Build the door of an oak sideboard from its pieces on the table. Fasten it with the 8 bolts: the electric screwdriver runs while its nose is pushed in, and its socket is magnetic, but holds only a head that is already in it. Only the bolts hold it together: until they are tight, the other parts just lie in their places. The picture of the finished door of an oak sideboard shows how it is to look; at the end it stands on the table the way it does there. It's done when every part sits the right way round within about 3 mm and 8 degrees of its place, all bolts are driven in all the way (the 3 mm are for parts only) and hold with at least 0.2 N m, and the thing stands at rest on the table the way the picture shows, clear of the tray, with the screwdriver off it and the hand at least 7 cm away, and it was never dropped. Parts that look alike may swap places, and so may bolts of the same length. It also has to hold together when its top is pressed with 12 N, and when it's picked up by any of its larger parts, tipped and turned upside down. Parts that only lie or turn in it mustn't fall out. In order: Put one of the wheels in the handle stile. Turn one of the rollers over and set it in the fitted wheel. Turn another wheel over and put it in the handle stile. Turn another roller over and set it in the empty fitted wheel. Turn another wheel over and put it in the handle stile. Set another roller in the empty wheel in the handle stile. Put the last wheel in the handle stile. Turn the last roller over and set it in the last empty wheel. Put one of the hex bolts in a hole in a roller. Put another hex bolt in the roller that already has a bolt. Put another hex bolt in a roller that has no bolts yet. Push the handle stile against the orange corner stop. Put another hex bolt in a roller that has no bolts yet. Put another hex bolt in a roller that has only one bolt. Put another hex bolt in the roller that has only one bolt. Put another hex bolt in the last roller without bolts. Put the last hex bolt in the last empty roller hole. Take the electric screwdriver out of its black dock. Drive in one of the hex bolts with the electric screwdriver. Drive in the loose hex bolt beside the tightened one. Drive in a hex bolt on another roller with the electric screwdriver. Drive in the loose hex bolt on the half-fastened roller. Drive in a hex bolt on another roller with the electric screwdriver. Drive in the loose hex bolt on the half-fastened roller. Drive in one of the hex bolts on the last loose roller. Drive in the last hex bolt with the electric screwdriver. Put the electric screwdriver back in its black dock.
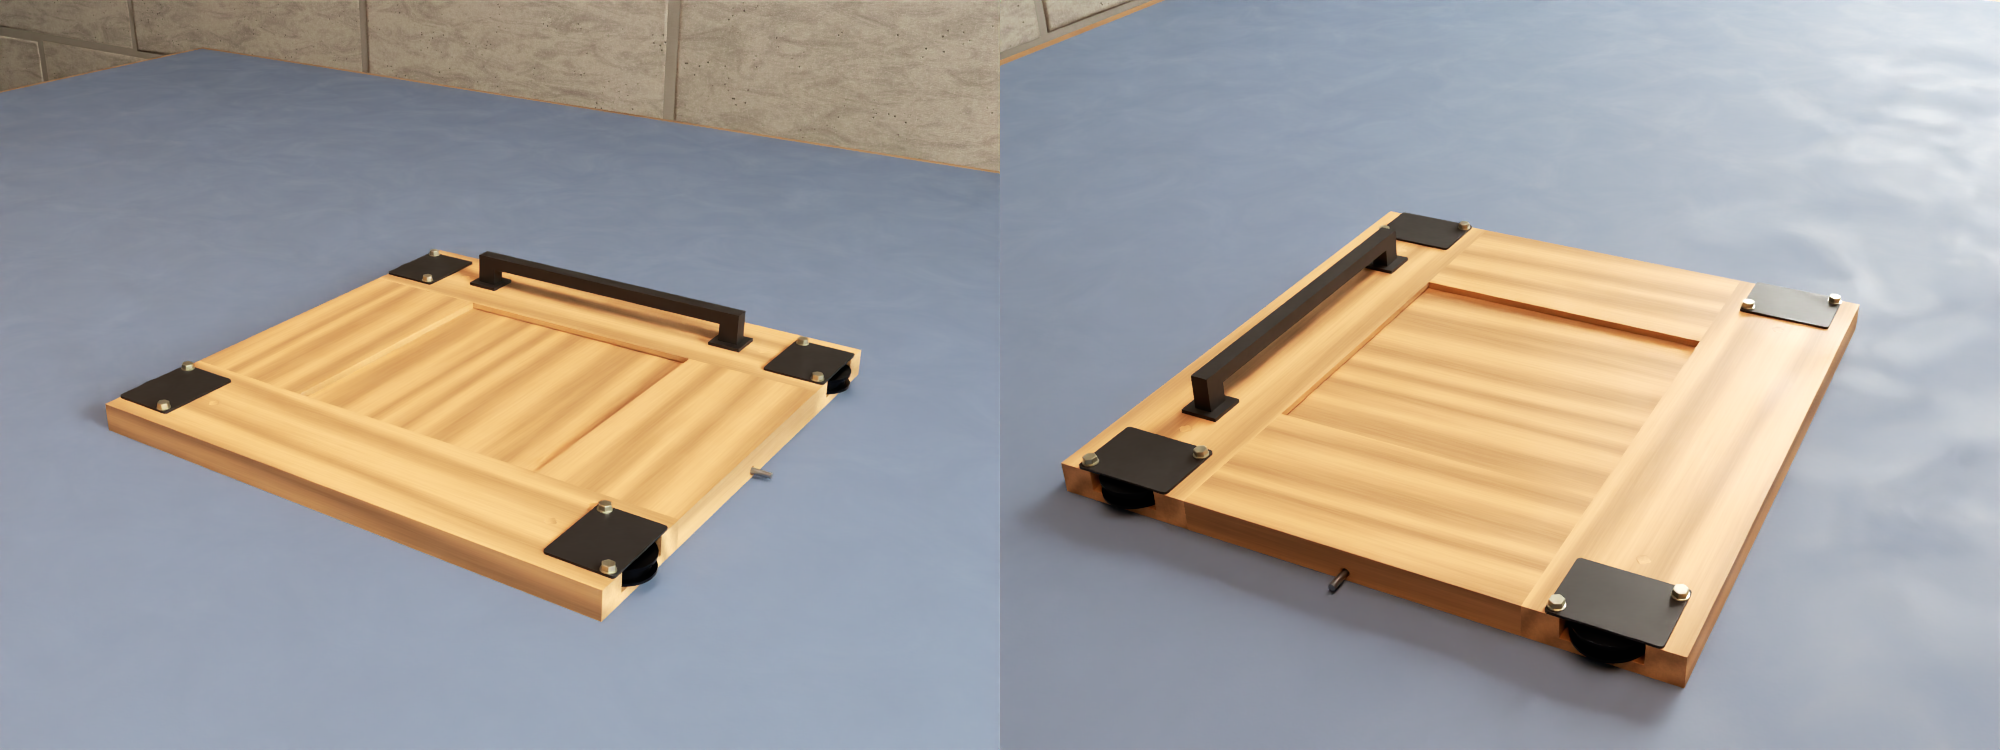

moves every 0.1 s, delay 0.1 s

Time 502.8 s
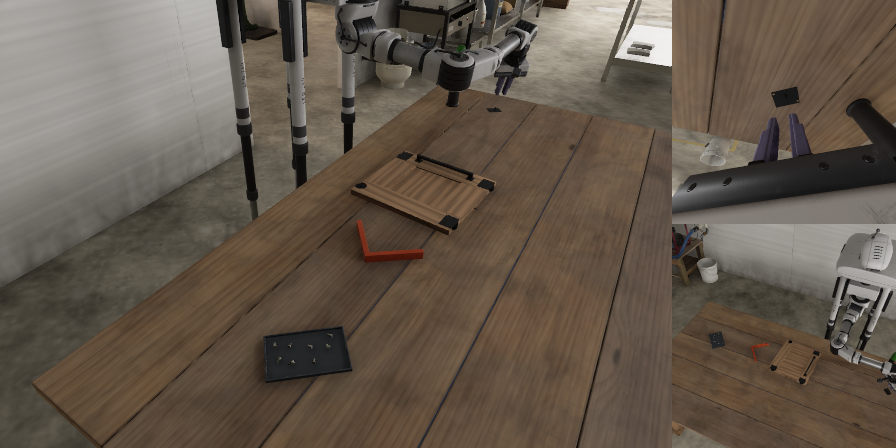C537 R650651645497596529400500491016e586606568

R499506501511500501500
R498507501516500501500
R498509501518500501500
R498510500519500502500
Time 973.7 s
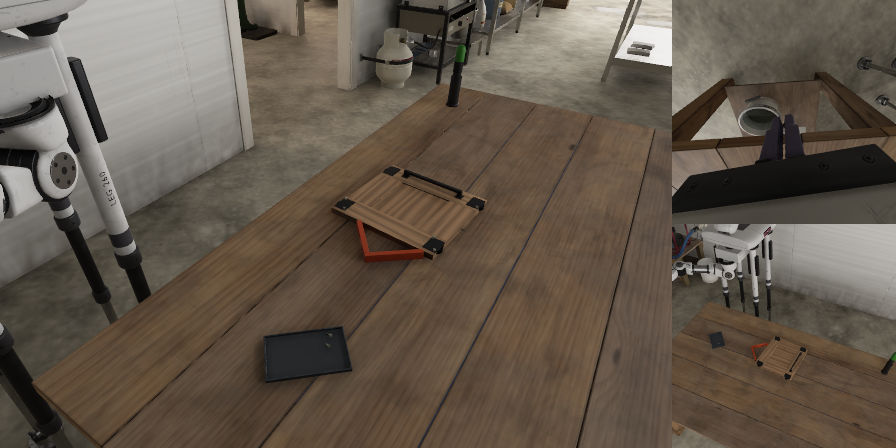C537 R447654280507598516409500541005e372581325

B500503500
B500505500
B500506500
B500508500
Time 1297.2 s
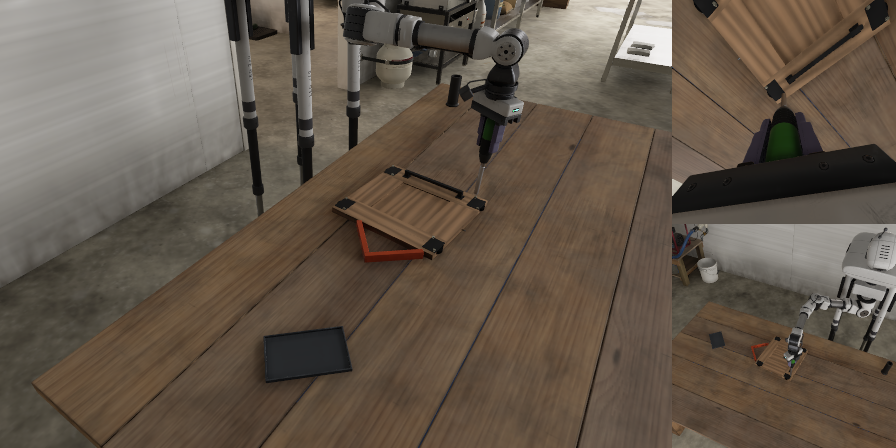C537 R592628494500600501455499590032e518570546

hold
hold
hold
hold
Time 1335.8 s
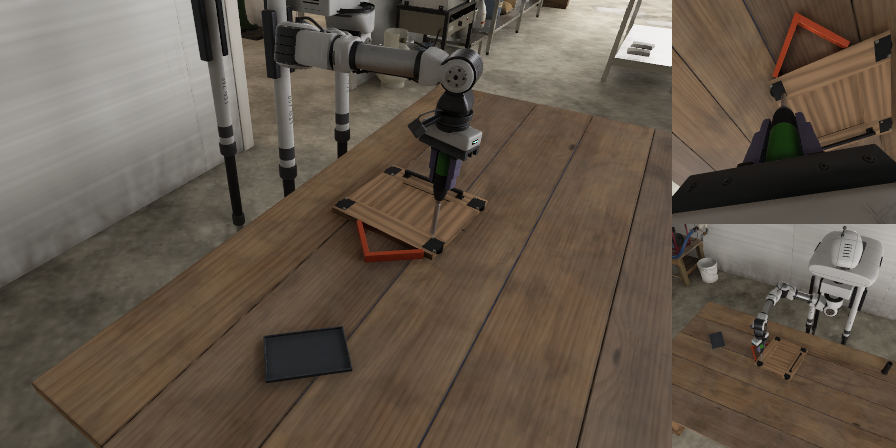C537 R557626452500600501434499575032e480569499

R501508503
R500505501
hold
hold
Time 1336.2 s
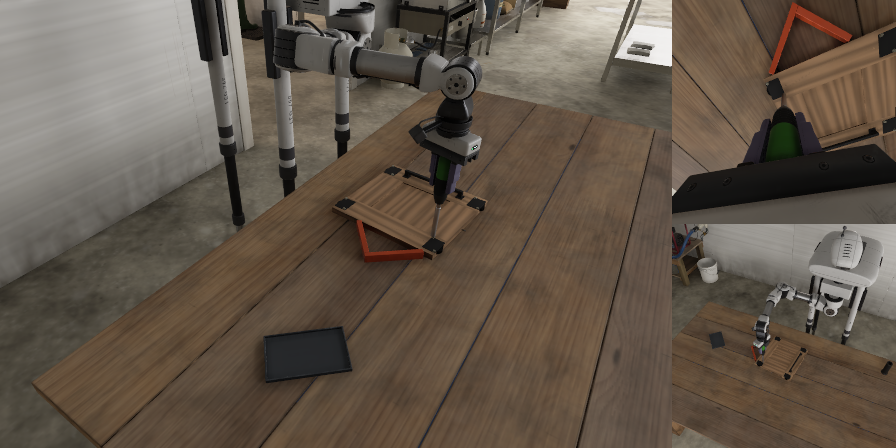C537 R558629453500600501434499575032e480570499

hold
hold
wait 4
R500500500
R500502500
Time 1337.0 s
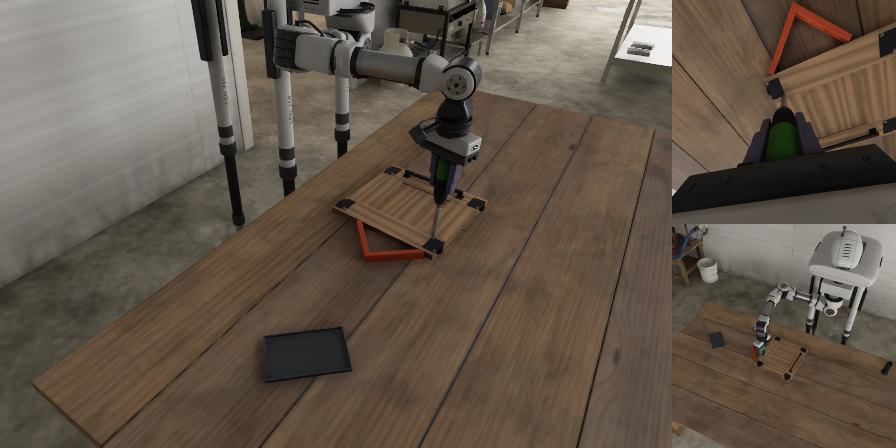C537 R558629453500600501434499575032e480570499

R500504500
R500505500
hold
R500504500
R500504500
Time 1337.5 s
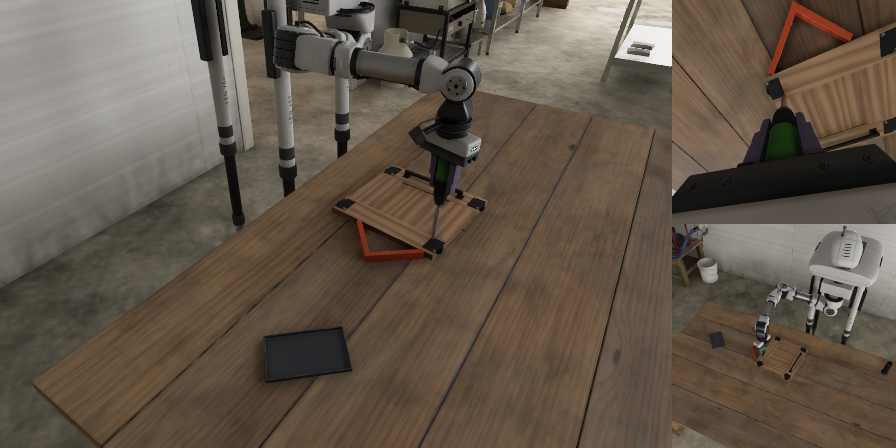C537 R558630453500600501434499575032e480571499

hold
R499505500
hold
hold
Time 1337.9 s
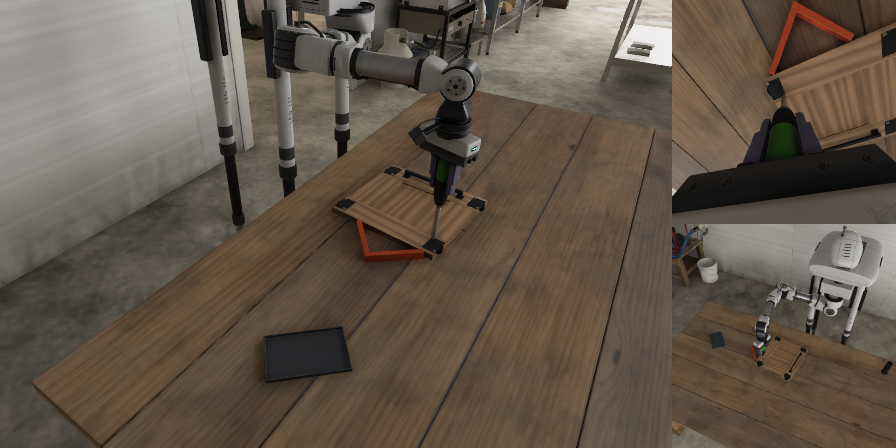C537 R558630453500600501434500575032e480571499

hold
R500505501
hold
hold
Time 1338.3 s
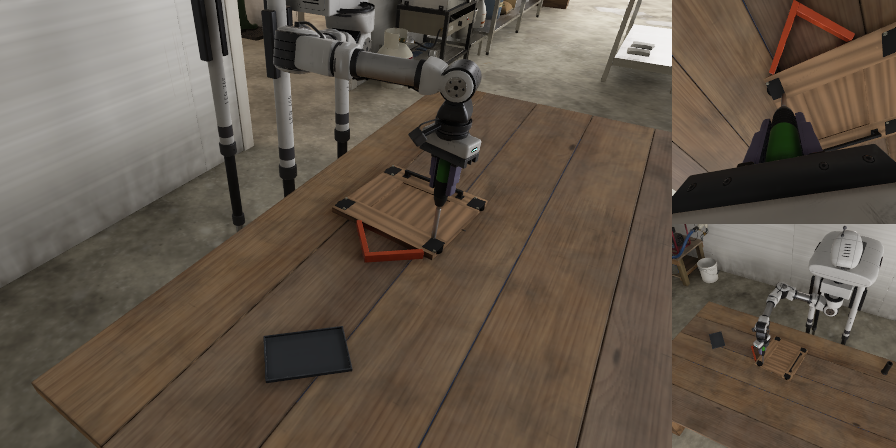C537 R558630453500600500434500575032e480571499

R499504501
R499505501
hold
hold
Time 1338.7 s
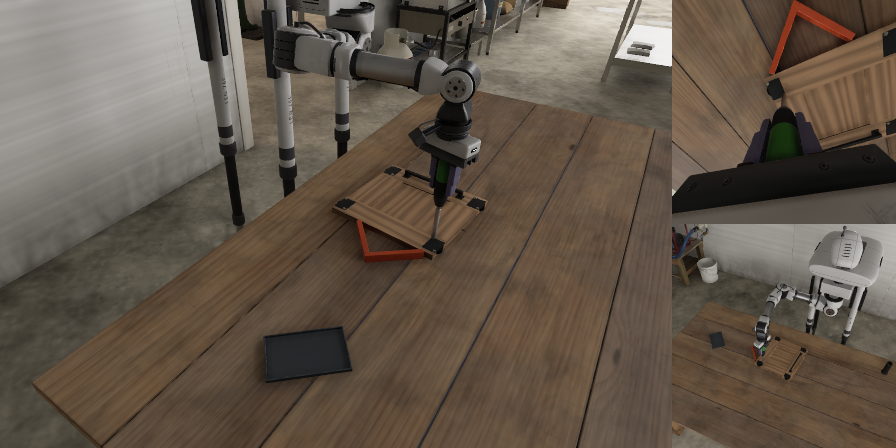C537 R558631453500600500434500575032e480571499

R500505500
hold
hold
R499505501
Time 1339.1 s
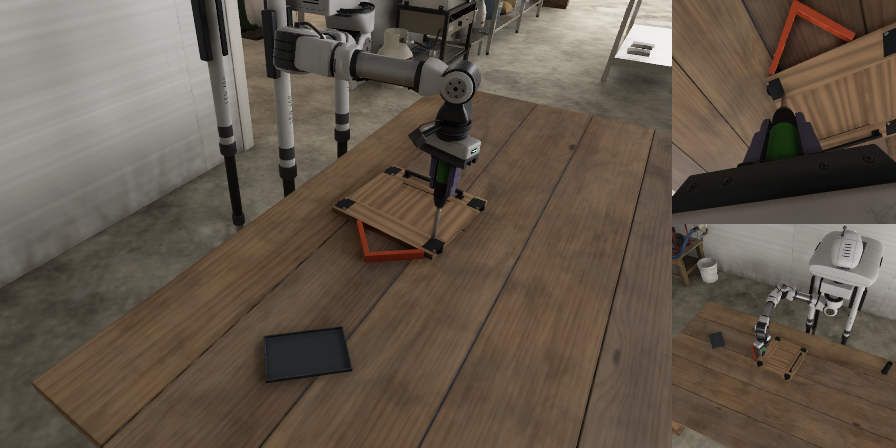C537 R558631453500600500434500575032e480571498

hold
hold
R500505500
hold
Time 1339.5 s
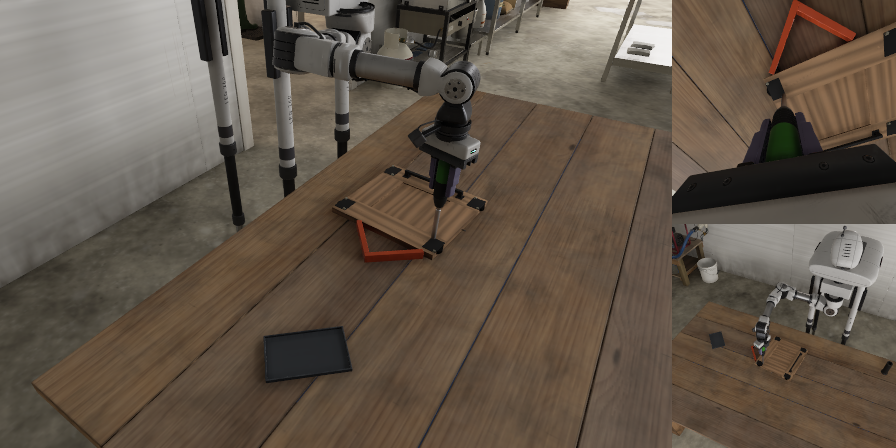C537 R558631453500600500434500575032e480571499

hold
hold
R499505501
hold
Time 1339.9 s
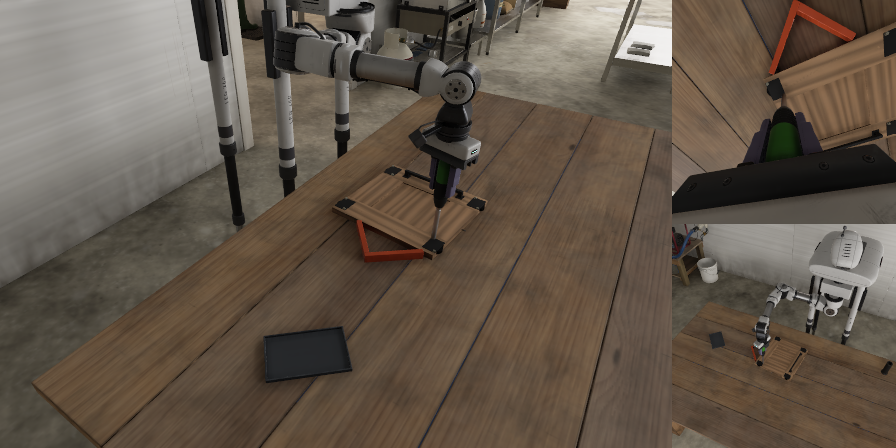C537 R558631453500600500434500575032e480571498

hold
R500505500
hold
hold
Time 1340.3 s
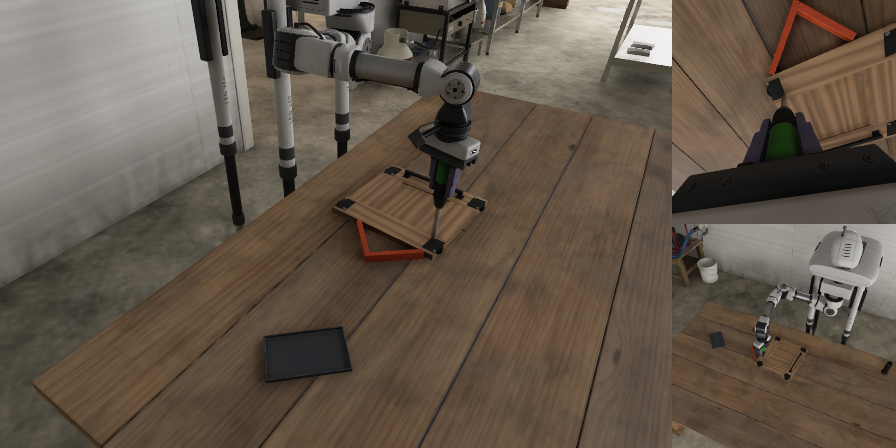C537 R558631453500600500433500575032e480572498

hold
hold
Re506472506
hold
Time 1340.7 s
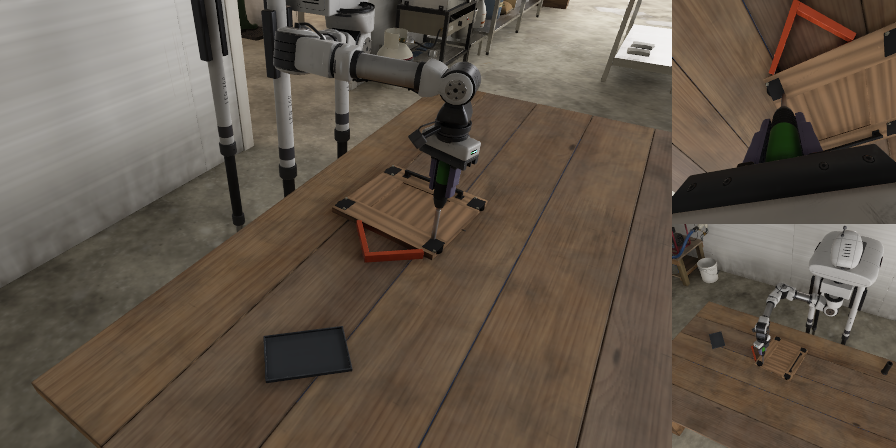C537 R558631453500600500434500575032e481568499

hold
hold
hold
hold
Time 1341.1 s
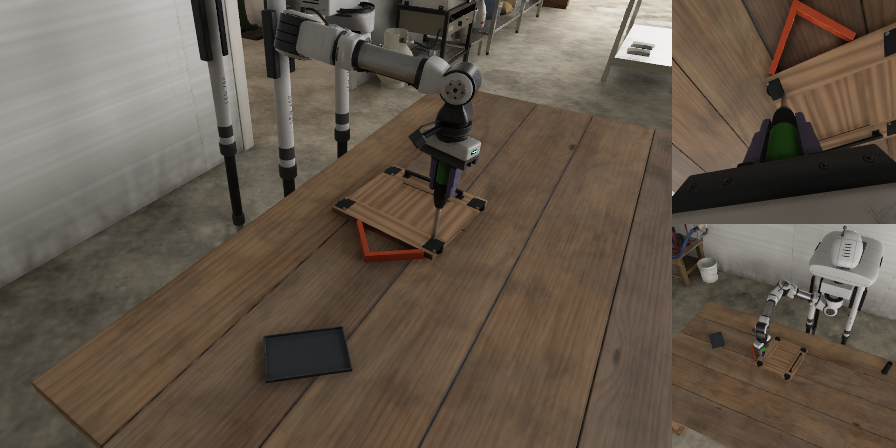C537 R558631453500600501434500575032e482564500

hold
hold
R499504501
R499502501
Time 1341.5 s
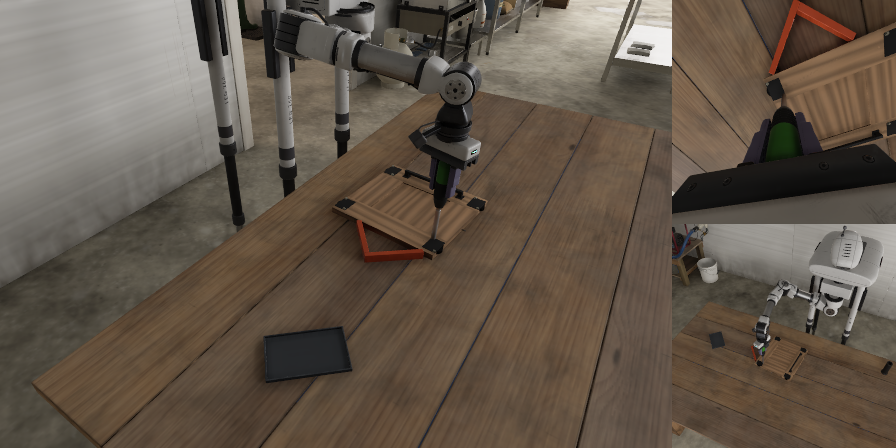C537 R558631453500600500434500575032e481564500

R499499501
R500499503499500501500
R501500506496501502500
R502501511491501503500e494497503
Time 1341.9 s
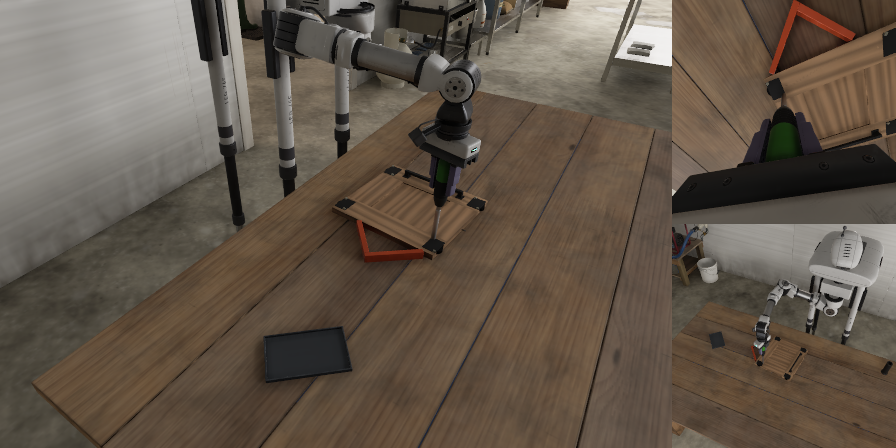C537 R558630453500600498434501575032e481562501

R503502515487501504500e492501503
R503503518485501505500e493503502
R503504518485500505500e496504500
R503504516486500504500e498507498
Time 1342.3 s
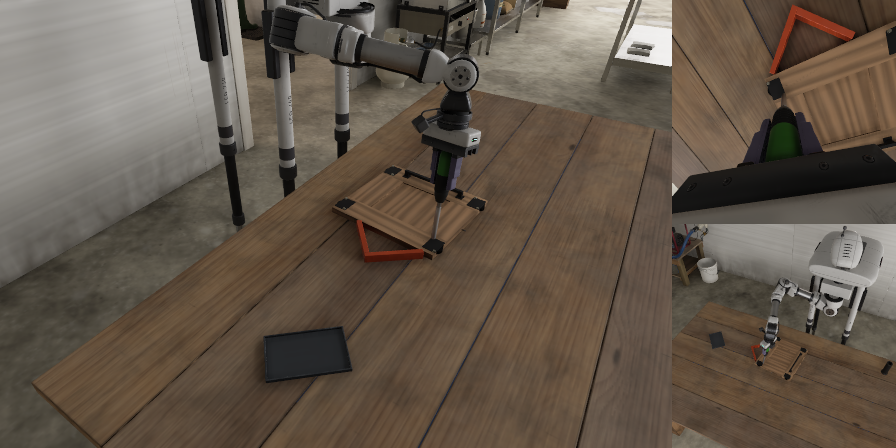C537 R559631459495598482435511575032e478562502

R503504514489500504500e501509496
R502503510492500503500
R502501507495499503500
R501498504
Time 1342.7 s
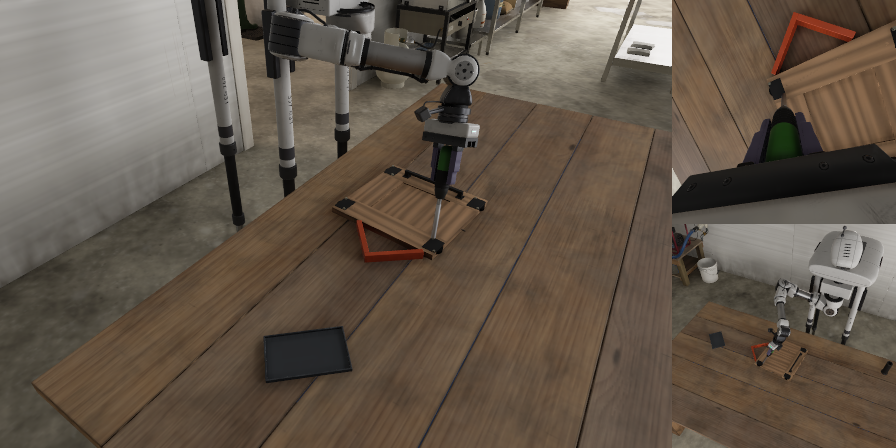C537 R561632464491593464434521572032e478565501

R500496501
hold
R500498500
hold
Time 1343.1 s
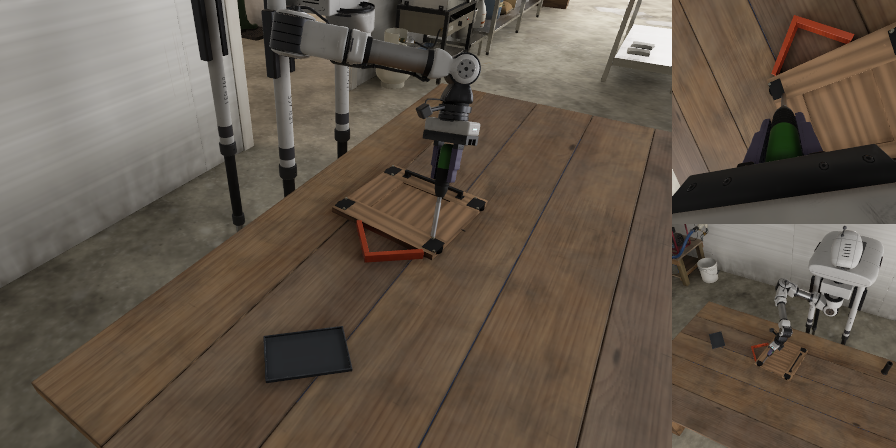C537 R561632465489592463433521571032e479564501

hold
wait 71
R500496501
R500489501500499500500
R502484506500494500500
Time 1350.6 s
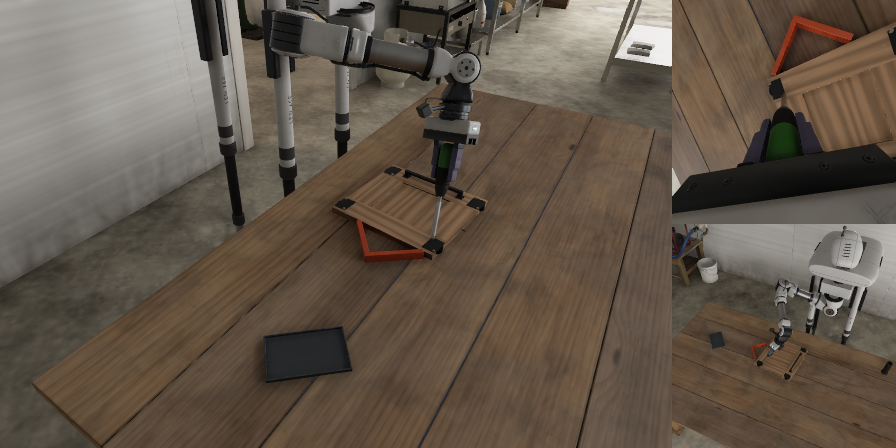C537 R561630465490592463433521571032e479563502

R508485517501485500500
R514489530502475500500
R518491539502468500500
R519491544503464500500
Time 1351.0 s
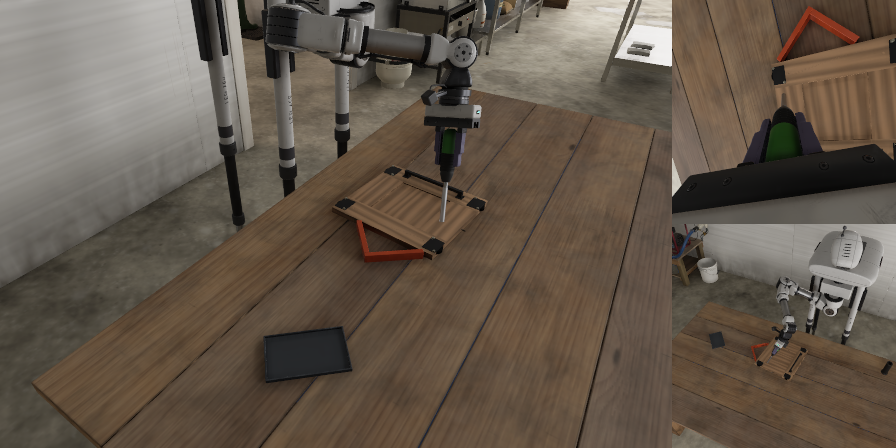C537 R566625476501593463414520547032e475561504

R520491546504463500500
R520491546503462501500
R520491546503462501500
R519491547503462502500
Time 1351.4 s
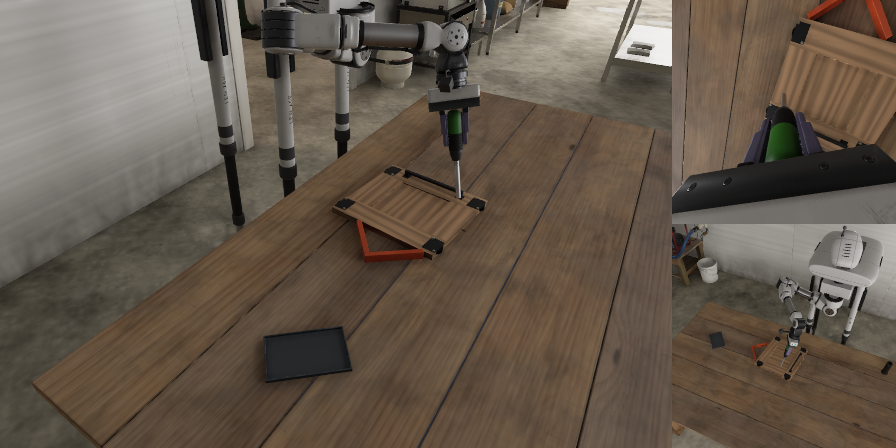C537 R574622495518595473402518497032e473564504

R517490547503462502500
R516489548502462502500e512511491
R515490550502462502500
R514491552502462503500
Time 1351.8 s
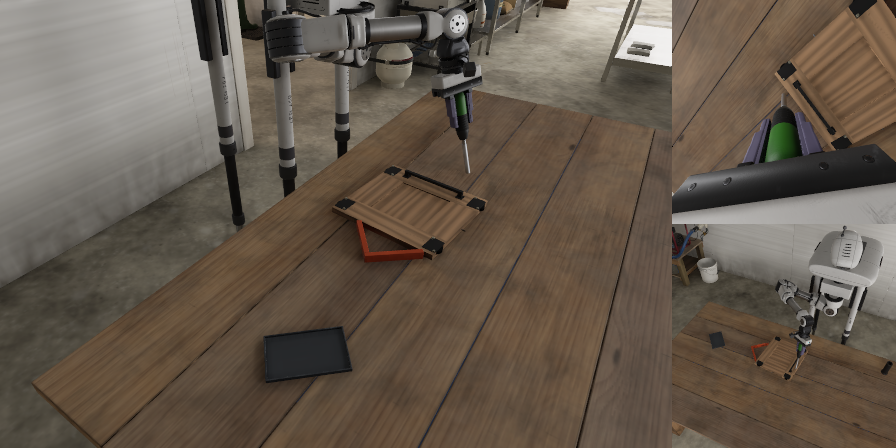C537 R581618514526596488416515447032e478567500

R514492552501462503500
R513492552501463503500
R511492554500463503500
R510492555500462503500
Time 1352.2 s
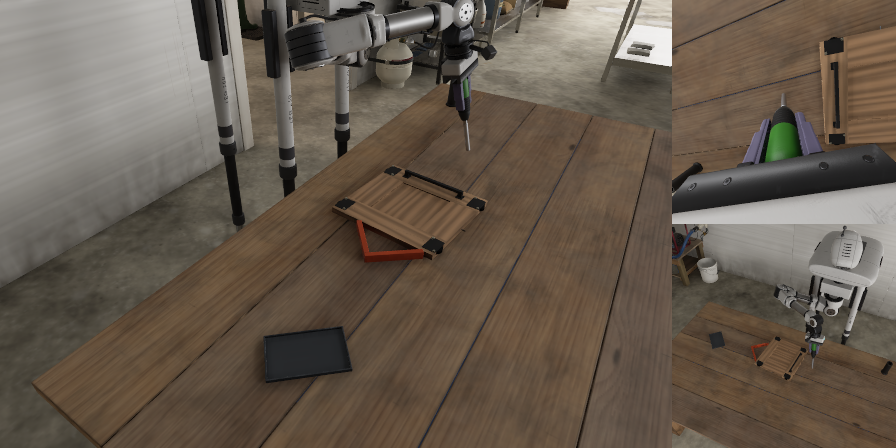C537 R586615536524597502454513412032e491568496

R511491555500462503500
R511491555499463503500
R510492555499463503500
R509492555498463503500
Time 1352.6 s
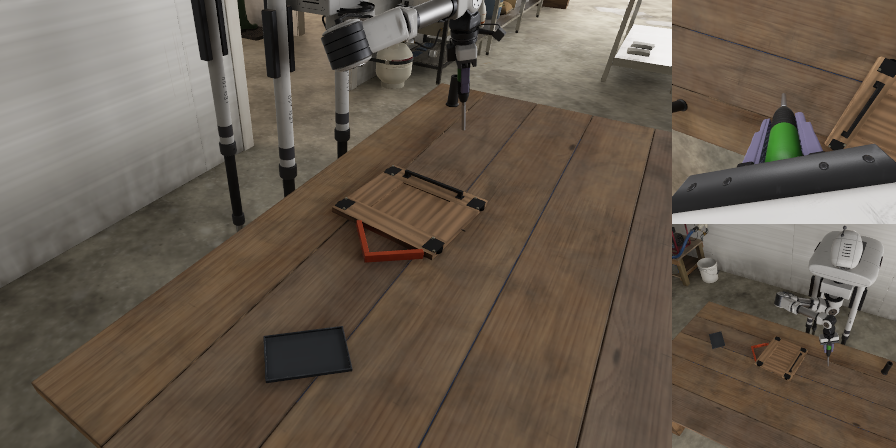C537 R590611559515598511506511401032e513567494

R509492555498463502500e564498509
R509492555498463501500
R508492555498463501500
R509491554498463501500
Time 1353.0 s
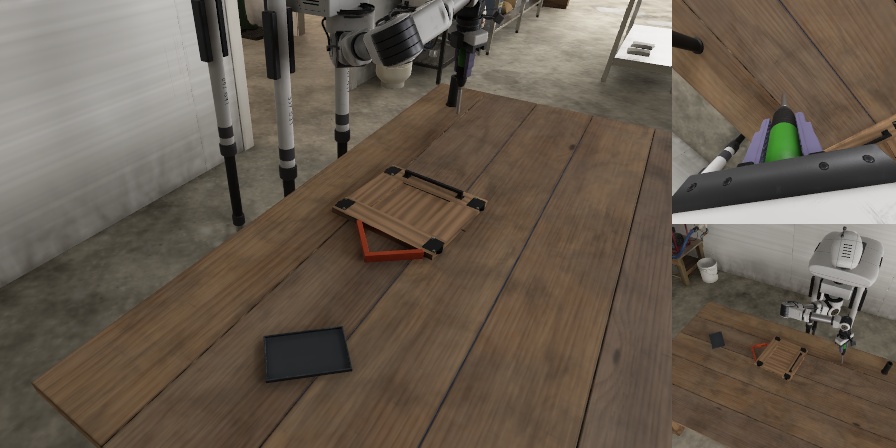C537 R594608581506599514555508417032e540565500

R509491555497463501500
R510490555497463500500
R511491555497463500500
R511491554498463499500
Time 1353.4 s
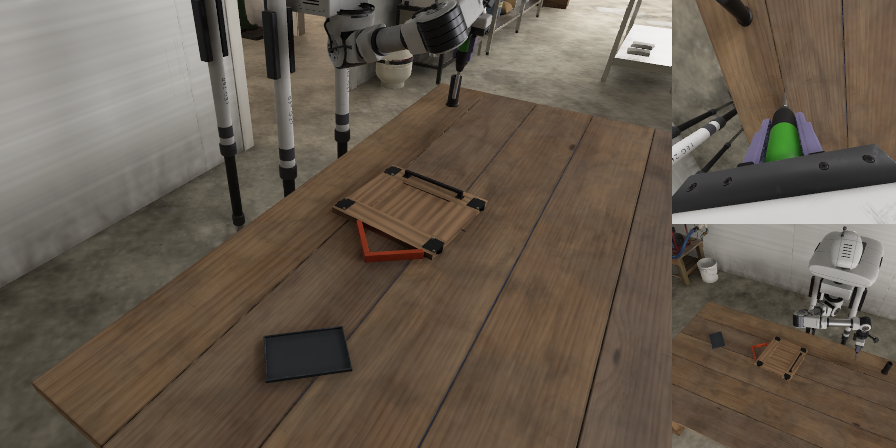C537 R598605604498599510590506457032e566562515

R512491552498463499500
R512491550498463498500
R512490550498463498500
R512490551498462498500
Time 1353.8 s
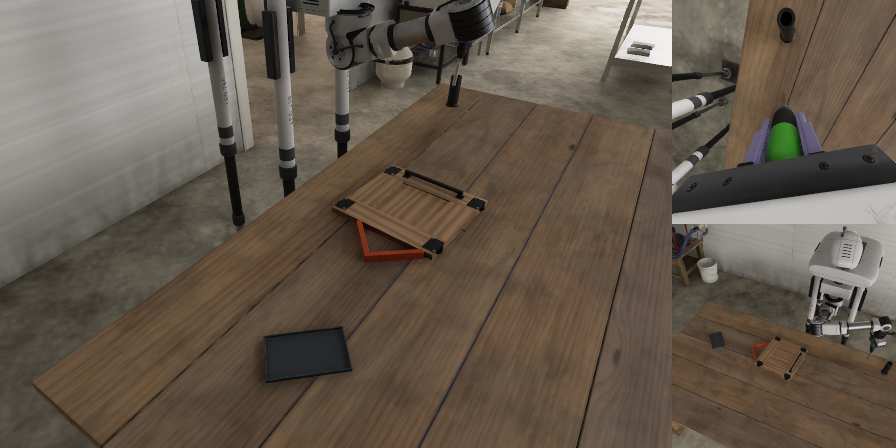C537 R603601625495600505600504508032e584561536

R513492551498462497500
R513493550499463497500
R512492548499465497500
R511492543500468497500
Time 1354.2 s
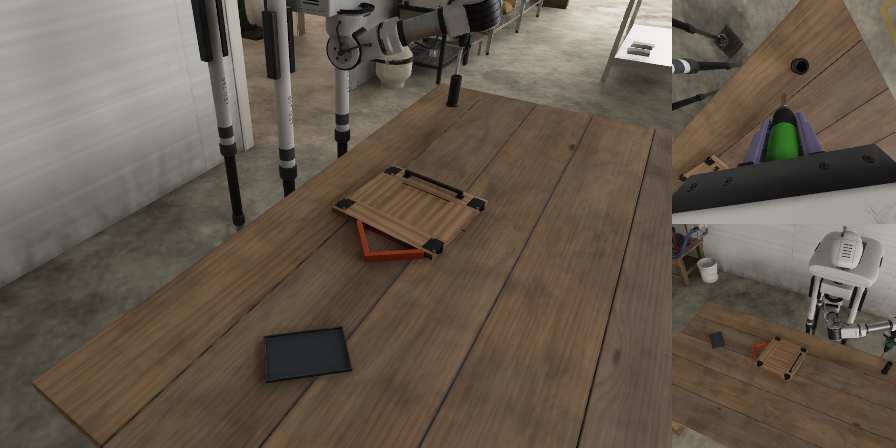C537 R609598645497600500582502558032e594562559

R510493537500472497500
R508495528500478498500
R505496520500485498500
R503497512500491499500
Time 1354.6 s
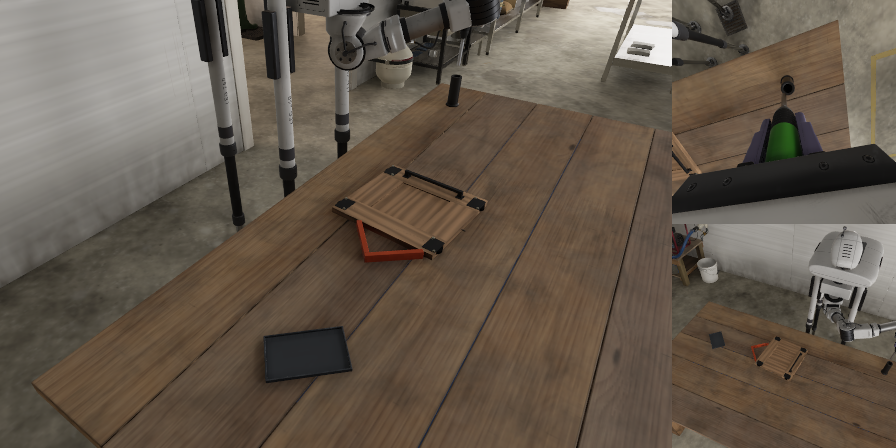C537 R612596658500600499559501581032e596562573

hold
hold
R500499500501500500500
hold
